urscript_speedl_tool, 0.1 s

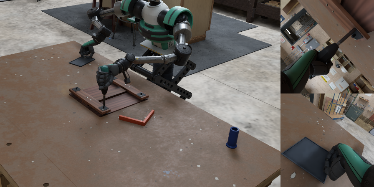R -301 956 2257, -9 97 -22, -92 1 40, 0, tips 18 37 105, 18 58 107, 7 43 74, -10 40 66, -21 39 60. L -130 780 1537, -5 9 -99, 98 -18 -7, 0, tips 36 -65 102, 20 -36 71, 5 -34 71, -9 -29 68, -21 -28 67. Base. Camera 1714, 2 47 88, 100 -5 0

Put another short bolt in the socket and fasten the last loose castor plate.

speedl(in_tool([0.000, 0.000, 0.000, 0.00, 0.00, 0.00]), a=5) # right
rq_move(254) # right
set_thumb([0.000, 0.021, -0.011]) # right
set_index([0.002, -0.017, -0.009]) # right
set_middle([0.000, 0.000, 0.000]) # right
set_ring([0.000, 0.000, -0.021]) # right
set_little([0.007, 0.001, -0.014]) # right
speedl(in_tool([0.005, 0.000, 0.000, 0.00, 0.00, 0.00]), a=5) # left
rq_move(255) # left
set_thumb([0.000, 0.000, 0.000]) # left
set_index([0.000, 0.000, 0.000]) # left
set_middle([0.000, 0.000, 0.000]) # left
set_ring([0.000, 0.000, 0.000]) # left
set_little([0.000, 0.000, 0.000]) # left
set_base([0.000, 0.000, 0.00])
